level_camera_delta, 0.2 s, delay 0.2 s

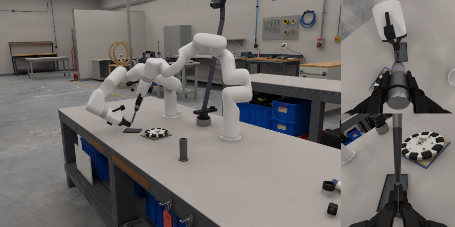R -296 523 1888, 84 52 18, 1 31 -95, 2. L -202 359 1836, -35 89 29, 21 -23 95, 34. Camera 1344, -1 24 97, 100 2 0

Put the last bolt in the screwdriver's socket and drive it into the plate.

R502497499500500500498 L500499500500500500467
